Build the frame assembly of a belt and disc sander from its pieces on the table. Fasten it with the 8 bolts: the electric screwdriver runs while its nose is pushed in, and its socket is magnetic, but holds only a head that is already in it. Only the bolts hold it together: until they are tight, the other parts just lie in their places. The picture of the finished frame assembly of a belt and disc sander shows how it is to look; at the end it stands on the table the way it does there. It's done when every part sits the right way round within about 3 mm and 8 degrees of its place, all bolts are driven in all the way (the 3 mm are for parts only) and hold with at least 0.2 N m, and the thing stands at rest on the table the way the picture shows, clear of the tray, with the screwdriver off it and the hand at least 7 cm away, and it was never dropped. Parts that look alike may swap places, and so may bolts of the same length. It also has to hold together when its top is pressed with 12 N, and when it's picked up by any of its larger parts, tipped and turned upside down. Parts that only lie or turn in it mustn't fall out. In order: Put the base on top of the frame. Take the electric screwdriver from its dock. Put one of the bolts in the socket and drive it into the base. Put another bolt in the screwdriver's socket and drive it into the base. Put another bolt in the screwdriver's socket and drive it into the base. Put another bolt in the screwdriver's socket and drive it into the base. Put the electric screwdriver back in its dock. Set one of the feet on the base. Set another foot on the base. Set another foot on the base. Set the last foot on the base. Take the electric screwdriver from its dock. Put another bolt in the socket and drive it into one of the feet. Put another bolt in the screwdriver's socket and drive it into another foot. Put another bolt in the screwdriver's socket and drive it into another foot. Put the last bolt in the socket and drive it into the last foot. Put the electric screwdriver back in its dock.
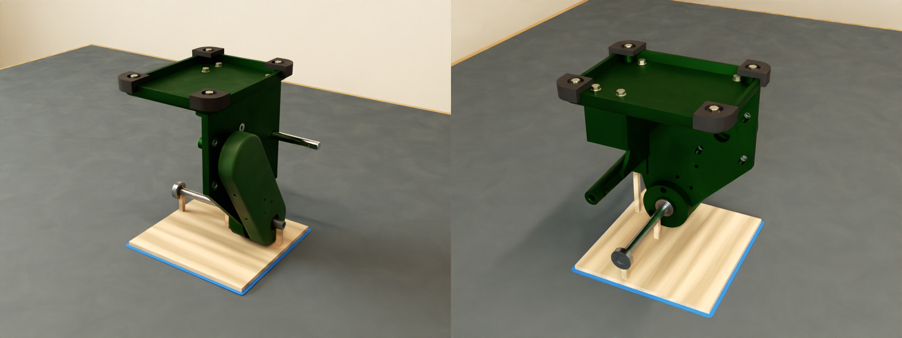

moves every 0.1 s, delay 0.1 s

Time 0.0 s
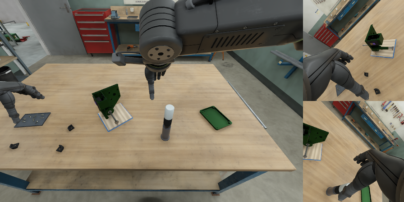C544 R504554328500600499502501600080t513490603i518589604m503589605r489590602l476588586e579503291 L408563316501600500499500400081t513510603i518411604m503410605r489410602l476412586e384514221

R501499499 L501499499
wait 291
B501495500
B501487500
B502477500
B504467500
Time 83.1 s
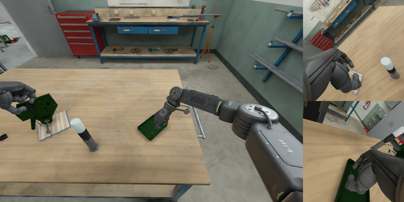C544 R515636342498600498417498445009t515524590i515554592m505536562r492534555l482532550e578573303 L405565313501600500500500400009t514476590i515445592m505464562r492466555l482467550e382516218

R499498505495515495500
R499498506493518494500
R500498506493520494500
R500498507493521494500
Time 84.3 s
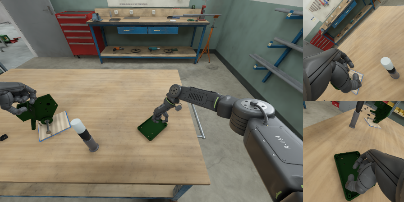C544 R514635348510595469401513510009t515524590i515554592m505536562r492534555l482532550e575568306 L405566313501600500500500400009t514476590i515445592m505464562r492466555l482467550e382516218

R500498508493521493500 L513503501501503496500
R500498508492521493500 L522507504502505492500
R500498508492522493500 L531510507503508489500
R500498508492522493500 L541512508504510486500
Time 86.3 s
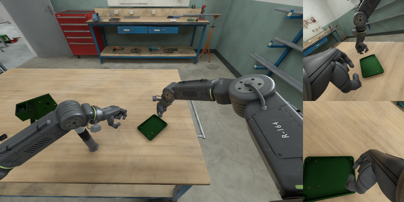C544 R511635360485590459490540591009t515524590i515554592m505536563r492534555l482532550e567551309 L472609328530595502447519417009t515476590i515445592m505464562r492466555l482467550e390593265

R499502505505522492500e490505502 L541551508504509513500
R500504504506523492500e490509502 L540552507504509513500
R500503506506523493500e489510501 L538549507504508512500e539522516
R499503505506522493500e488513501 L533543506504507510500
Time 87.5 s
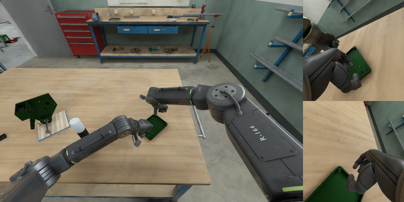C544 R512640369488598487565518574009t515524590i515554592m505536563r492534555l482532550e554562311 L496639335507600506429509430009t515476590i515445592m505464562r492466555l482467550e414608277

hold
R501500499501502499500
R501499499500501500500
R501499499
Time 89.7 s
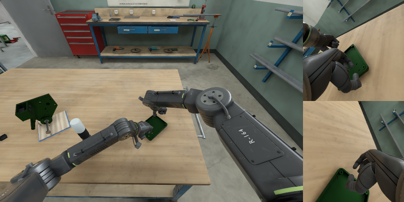C544 R510645368490599489570515570009t515524590i515554592m505536563r492534555l482532550e548564309 L494644334507600506430509430009t515476590i515445592m505464562r492466555l482467550e412607273

R501514498 L501516498
R500511498 L501511499
R501507499 L501507500
R501504499
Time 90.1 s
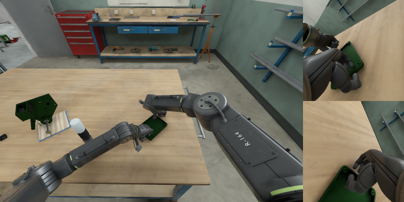C544 R510649368490599489570514570009t515524590i515554592m505536563r492534555l482532550e547567308 L494648333507600506430509430009t515476590i515445592m505464562r492466555l482467550e413609272

R501501499
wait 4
L500500499
R500500499 L500501499
R500501498t500503500i500496500 Lt500496500i500504500
Rt500502500i500498499 L501501499t500497500i500503499
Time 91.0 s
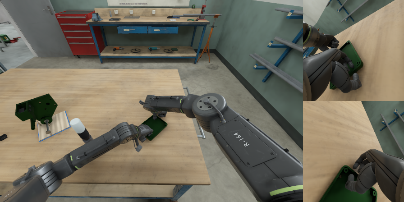C544 R510650368490599490570514570009t515524590i515554592m505536563r492534555l482532550e546568308 L494649333507600506430509430009t515476590i515445592m505464562r492466555l482467550e413609272

Rt500507498i501494497m500500498r500500499l500501499 Lt500493498i501507497m500500498r500500498l501500498
R501499499t501511496i502490495m500500497r500500497l500500498 Lt501489495i502511494m500500497
Rt501512494i502489494 L501500499t501488494i502511494r500500497
R501500499t501509496i501492496m500500497l501500498 L500501499m500500497l500500498
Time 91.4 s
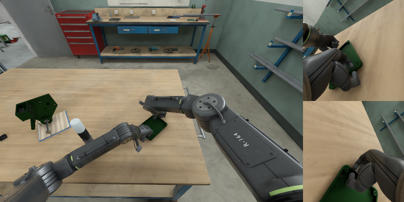C544 R510650368490599489570514570000t515532588i516546588m505536560r492534553l482533548e546568308 L494649333507600506430509430000t515468588i516454588m505464560r492466554l482467548e413609272

R501501499t500505498i500495499m500500497r500500498l501501498 L501502500t500505503i499495504m500500502r500500502l500500502
R501502499t500501500i500499501r500500498 L501503500t500506503i499494504m500500502r500500502l500500502
Rt500500501i500500501m500500497r500500498l500500498 L501503500500500501500t500507504i499493505
Rt500498501i500501501r500500498l500500498 L500501499t500503501i499494503m500500502r500500501l500500501
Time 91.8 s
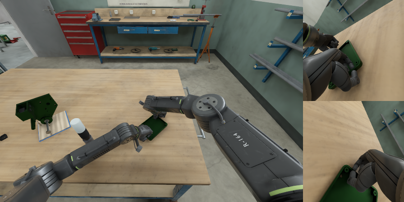C544 R510651368490599490570514570000t515532588i516546589m505536557r492534551l483533546e546568308 L495650334507600506430509430001t515471590i516452590m505464561r492467555l482467549e414609272

R500501499t500500501i500500501r500501498 Lt500500499
Rm500501500r500501499l500501500 Lt500499499i499494503
R500501499t500502500i500498500m500501501r500501501 L501502500t500494500i500501503
Rt501506498i501494497 Li500503502
R501502499t501510496i502490495m501500500r500501500
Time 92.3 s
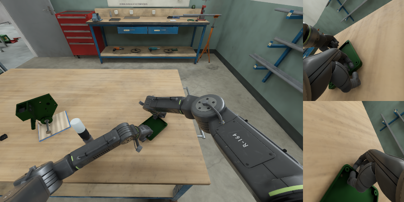C544 R510651368490599490570514570000t515532588i516546590m505537556r492535550l482534545e546569308 L494650334506600506430509430000t515470591i516451591m505464563r492467555l482467550e414609272

Rt501510495i502490494m500500498r500501498l500500499 Lt500501500i500504501
Rt501510496i502489494 L500502499i500504501
R501501499m500500498r500501498l500500498
Rt501510496m500501498 Lt500498499i500499501
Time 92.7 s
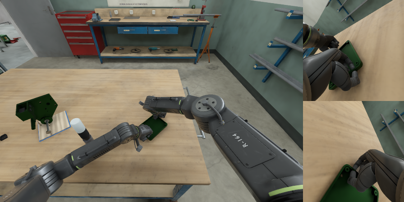C543 R510651368490599490570514570000t515533588i517545591m505537554r492536548l482534544e546569308 L495650334506600506430509430000t515470591i516456591m506464563r492467555l482467550e414609273

Rl500501499 Lt501492496i501503498m500500498r500499499l500500499
Rr500500499 Lt502487493i502508495m500500497r500500497l500500498
Lt502487492i502510494l501500498
Lt502488493m500500497l501500498
Lm500500497r500500498l501500498
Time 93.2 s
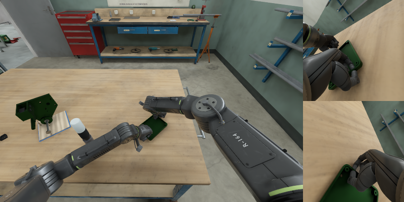C544 R510651368490599490570514570000t515533588i517545591m505538553r492536547l482535543e546569308 L495650334506600506430509430000t515468590i516456590m506464560r492466553l482467548e414609272

Lr500500498
Lm500500497r500500498l500500498
Re514555483 Lr500500498l500500498e509511489
Ri502489493 Lm500500497r500500498
Ri502488492 Lt501487493r500500498l500499498
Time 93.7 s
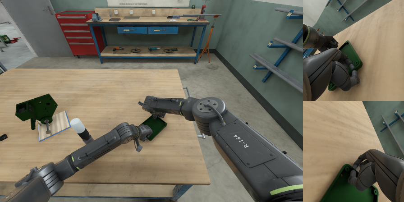C544 R508651368490599489568515572000t515536588i516547592m505538553r492536547l482535543e548576306 L494650334506600506430509430000t515469590i516457589m506464555r492467550l482467545e415611270

Rt501508495 L500501499m500500498r500499498
Rt502509495 Lm500499498
R503502499500501500500i502490493 Ll500499499
Lr499499499
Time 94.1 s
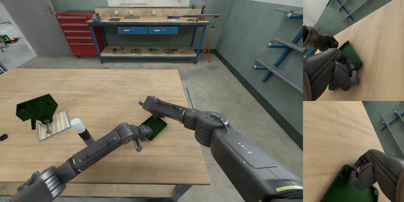C544 R509651368490599490570514570000t515534588i516545591m505538553r492536547l482535543e550583304 L495650334506600506430509430000t515468590i516456590m506463553r492466548l482466543e416612270

hold
R502502500
Lr500499499
hold
hold
Lr500499500
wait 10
